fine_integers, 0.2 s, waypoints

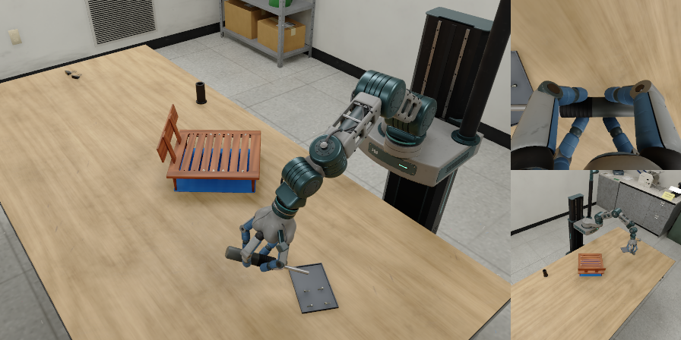R 772 72 875, 34 -21 -92, 6 -97 24, 42, tips 0 -31 156, 32 0 156, 0 30 156, -30 0 156. Base. Camera 1289 658 1746, -52 -60 -61, -75 66 0
77222,7192,87510,28675,1503,4888,4154,0,-3082,15621,3184,0,15557,0,2972,15551,-2963,0,15562,0,0,0

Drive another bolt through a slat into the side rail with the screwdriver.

79410,11642,85568,29616,2412,4758,2642,-200,-385,14319,572,-1200,14338,-1200,205,14081,932,-1000,12965,2,0,1
